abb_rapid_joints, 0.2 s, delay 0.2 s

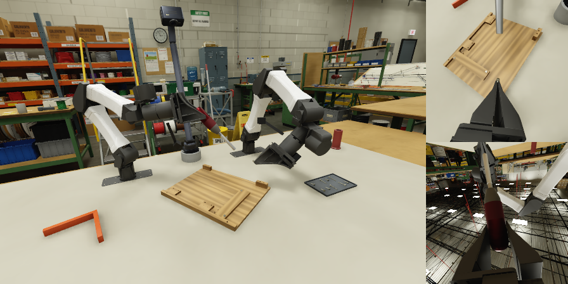R joints 43 -36 149 -31 67 -2, 269 -14 1026, 39 91 13, -91 41 -9, 35. L joints 3 26 94 73 48 49, 363 145 864, -20 -66 -73, -80 53 -26, 1. Camera 891 -222 1161, -88 34 -33, 38 93 -5
T_ROB_R: MoveAbsJ [43.3,-36.1,149.3,-31.1,67.0,-2.3], vmax, fine, tool0;
T_ROB_R: g_MoveTo 34.9;
T_ROB_L: MoveAbsJ [3.1,26.2,93.7,72.9,48.1,49.0], vmax, fine, tool0;
T_ROB_L: g_MoveTo 1.4;

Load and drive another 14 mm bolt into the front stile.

T_ROB_R: MoveAbsJ [43.4,-36.1,149.3,-31.0,67.0,-2.3], vmax, fine, tool0;
T_ROB_R: g_MoveTo 24.9;
T_ROB_L: MoveAbsJ [8.1,21.0,101.0,72.0,39.4,64.1], vmax, fine, tool0;
T_ROB_L: g_MoveTo 0.0;
